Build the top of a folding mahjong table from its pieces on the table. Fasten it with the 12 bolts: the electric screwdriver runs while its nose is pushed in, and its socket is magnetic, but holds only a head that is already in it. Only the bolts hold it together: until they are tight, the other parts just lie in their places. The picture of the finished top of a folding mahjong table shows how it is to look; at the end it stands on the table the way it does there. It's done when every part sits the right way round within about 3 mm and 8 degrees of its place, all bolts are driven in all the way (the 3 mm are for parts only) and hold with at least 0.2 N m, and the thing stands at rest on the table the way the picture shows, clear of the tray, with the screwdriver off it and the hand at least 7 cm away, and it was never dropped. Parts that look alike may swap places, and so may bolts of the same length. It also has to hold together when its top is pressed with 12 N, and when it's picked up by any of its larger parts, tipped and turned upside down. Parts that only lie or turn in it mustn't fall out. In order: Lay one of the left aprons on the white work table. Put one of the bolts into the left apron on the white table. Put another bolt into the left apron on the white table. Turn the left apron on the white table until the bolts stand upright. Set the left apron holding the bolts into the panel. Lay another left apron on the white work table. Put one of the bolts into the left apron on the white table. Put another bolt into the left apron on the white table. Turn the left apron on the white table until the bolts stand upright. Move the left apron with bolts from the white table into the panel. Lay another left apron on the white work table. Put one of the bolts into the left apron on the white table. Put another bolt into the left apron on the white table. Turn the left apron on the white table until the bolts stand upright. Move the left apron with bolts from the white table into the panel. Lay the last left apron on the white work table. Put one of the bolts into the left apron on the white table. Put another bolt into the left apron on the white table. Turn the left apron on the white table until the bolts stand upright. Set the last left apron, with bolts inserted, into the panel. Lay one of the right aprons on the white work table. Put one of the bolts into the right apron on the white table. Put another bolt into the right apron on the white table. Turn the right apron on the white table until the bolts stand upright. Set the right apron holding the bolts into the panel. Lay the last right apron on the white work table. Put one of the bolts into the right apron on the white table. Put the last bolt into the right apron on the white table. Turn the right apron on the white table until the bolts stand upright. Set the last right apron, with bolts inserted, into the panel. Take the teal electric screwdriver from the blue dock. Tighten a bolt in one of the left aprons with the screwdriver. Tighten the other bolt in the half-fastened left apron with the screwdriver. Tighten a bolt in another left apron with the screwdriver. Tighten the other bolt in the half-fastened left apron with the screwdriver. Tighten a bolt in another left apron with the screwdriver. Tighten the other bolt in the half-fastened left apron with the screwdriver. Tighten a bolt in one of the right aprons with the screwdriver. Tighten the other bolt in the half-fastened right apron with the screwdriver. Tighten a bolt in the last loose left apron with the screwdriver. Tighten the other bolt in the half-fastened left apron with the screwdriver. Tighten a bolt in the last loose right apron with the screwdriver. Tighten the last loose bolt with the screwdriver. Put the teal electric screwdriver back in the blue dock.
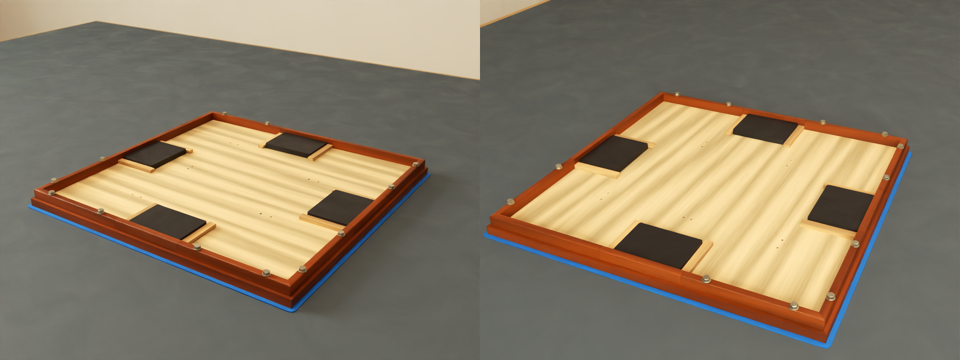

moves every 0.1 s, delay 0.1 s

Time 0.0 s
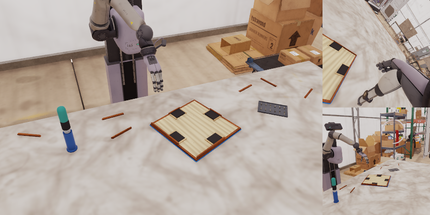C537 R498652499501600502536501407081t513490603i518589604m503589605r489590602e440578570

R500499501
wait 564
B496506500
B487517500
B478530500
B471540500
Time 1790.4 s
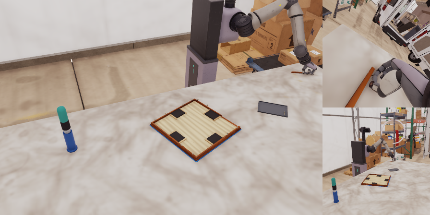C537 R727723636501599513600500491000t515534590i516545591m506537557r491535550e684622671

R500499502
R500500503
hold
R500500503
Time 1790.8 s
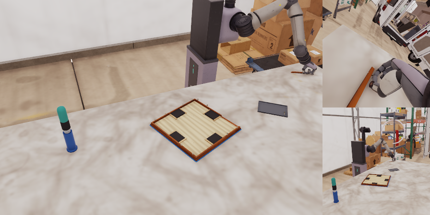C537 R728723636501599513600500491000t515534590i516545591m506537557r491535550e684622672

hold
R500499503
hold
hold
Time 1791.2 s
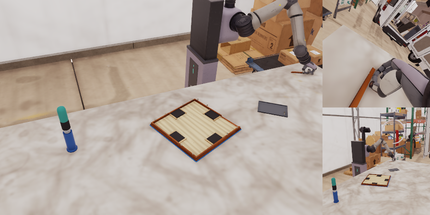C537 R728723637501599513600500491000t515534590i516545591m506537557r491535550e684622672

hold
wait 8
Rr500500501
Rt500501500i500499500
Rt500499500i500501500r500500499
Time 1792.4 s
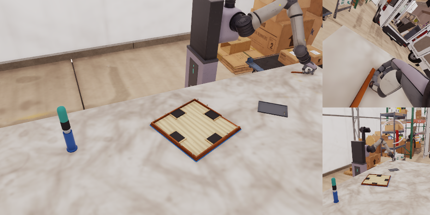C537 R728723637501599513600500491000t515534590i516545591m506537557r491535550e684622672

Rt500498500i500502500r500500499
Rt500496500i500503500
Rt500495500i499505500m500500502r500499502
Rm500499503r500499504
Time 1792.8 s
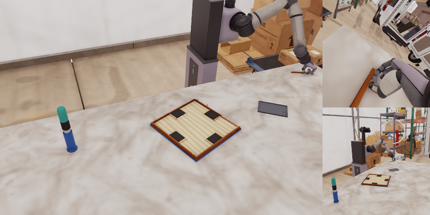C537 R728723637501599513600500491000t515532590i516548591m506537557r491535550e684622672

Rt500497500m500499504r500499504
Rt500498501m500500502r500500503
R499499499m499500502r500500502
R499499498
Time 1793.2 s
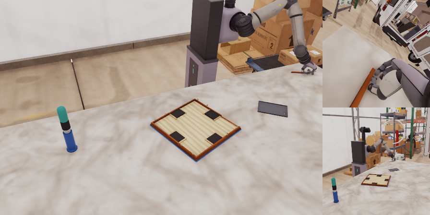C537 R728723637501599513600500491004t515528591i515551591m506536561r491534555e684622672

R499499494
R499499491
R499499489
R498499490
